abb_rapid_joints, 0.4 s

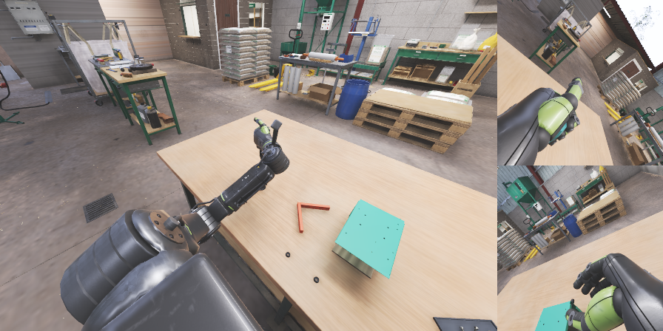R joints 116 70 -134 105 24 11 144, 541 -222 1043, 16 93 -34, 99 -17 0, 30, tips 15 25 124, 22 70 126, 4 70 125, -12 70 122, -27 71 109. L joints 25 28 -8 105 -38 -76 144, 584 456 1044, 96 26 -9, 27 -96 6, 0, tips 54 -100 78, 22 -44 77, 5 -44 80, -12 -45 81, -30 -54 83. Torso joints 397. Base. Head 47 40. Camera 81 62 1376, 53 56 -64, 73 -69 0
T_ROB_R: MoveAbsJ [116.3,69.9,-133.5,104.5,24.1,11.2,144.3], vmax, fine, tool0;
T_ROB_R: g_MoveTo 29.9;
T_ROB_R: Set_thumb [14.7,24.8,124.4];
T_ROB_R: Set_index [21.5,69.6,125.6];
T_ROB_R: Set_middle [3.9,69.7,125.0];
T_ROB_R: Set_ring [-12.4,69.7,121.6];
T_ROB_R: Set_little [-27.1,71.3,109.1];
T_ROB_L: MoveAbsJ [24.6,28.2,-8.2,104.9,-37.8,-76.2,143.8], vmax, fine, tool0;
T_ROB_L: g_MoveTo 0.0;
T_ROB_L: Set_thumb [54.2,-99.8,77.7];
T_ROB_L: Set_index [22.2,-44.3,76.6];
T_ROB_L: Set_middle [4.9,-44.1,79.9];
T_ROB_L: Set_ring [-11.6,-45.0,81.0];
T_ROB_L: Set_little [-29.8,-53.6,83.3];
Set_torso [396.6];
Set_base [0.0,0.0,0.0];
Set_head [46.6,39.7];

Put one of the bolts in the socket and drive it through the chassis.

T_ROB_R: MoveAbsJ [116.1,70.0,-133.4,104.6,24.1,11.2,144.1], vmax, fine, tool0;
T_ROB_R: g_MoveTo 29.7;
T_ROB_R: Set_thumb [14.8,24.6,124.4];
T_ROB_R: Set_index [21.5,69.7,125.5];
T_ROB_R: Set_middle [3.9,69.8,124.9];
T_ROB_R: Set_little [-27.1,71.5,109.1];
T_ROB_L: MoveAbsJ [28.7,29.5,-7.6,113.4,-30.2,-81.0,134.0], vmax, fine, tool0;
T_ROB_L: Set_thumb [55.0,-99.7,77.9];
T_ROB_L: Set_index [22.6,-44.8,72.0];
T_ROB_L: Set_middle [4.9,-44.0,73.9];
T_ROB_L: Set_ring [-11.6,-43.7,76.8];
T_ROB_L: Set_little [-29.3,-52.3,82.2];
Set_torso [397.4];
Set_base [-0.1,0.0,0.0];
Set_head [46.5,39.8];
